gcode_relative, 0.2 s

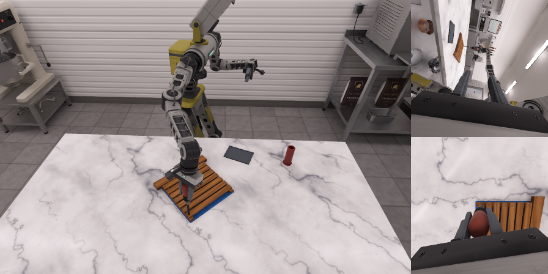R 253 -786 176, -7 -20 -98, -94 34 0, 32. L 309 143 238, 0 -100 1, 0 1 100, 40. Base. Camera 524 -1324 987, -25 72 -65, 95 32 -1

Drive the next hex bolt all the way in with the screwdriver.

T1 G91 G1 X-1.3 Y1.0 Z11.6 A0.0 B0.0 C0.0 S0.0
